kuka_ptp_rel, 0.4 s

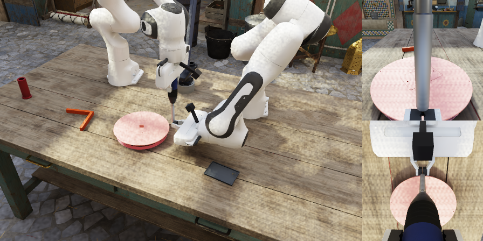R joints 11 18 45 110 -14 58 -27, 429 124 1036, 0 1 -100, 100 0 0, 37. L joints -43 40 43 144 79 61 9, 430 139 863, -1 -100 -7, -100 1 0, 2. Camera 1332 540 1603, -74 -31 -59, -40 92 2

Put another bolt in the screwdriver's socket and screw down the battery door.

R: GRIP(0.7)
L: PTP_REL {A1 0.05, A2 0.06, A3 -0.03, A4 -0.02, A5 0.02, A6 -0.09, A7 -0.07}
L: GRIP(14.2)
